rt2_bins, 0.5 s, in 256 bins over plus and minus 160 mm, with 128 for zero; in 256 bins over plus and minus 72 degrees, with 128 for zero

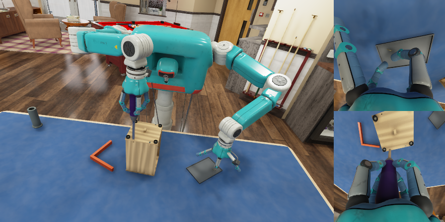R 511 -81 336, 0 -3 -100, 88 48 -2, 25, tips 0 -19 123, 18 0 123, 0 19 122, -19 0 123. L 443 290 50, 0 0 -100, 95 -32 0, 13, tips 0 13 111, 96 0 109, 0 -13 111, -95 0 110. Base. Camera 1038 39 695, -83 -1 -55, -9 99 11

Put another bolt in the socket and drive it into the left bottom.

0 127 129 126 128 128 128 235 128 128 128 128 128 128 128 127 128 128 128 128 128 128 128 128 128 128 228 128 128 128 128 128 128 128 128 128 128 128 128 128 128 128
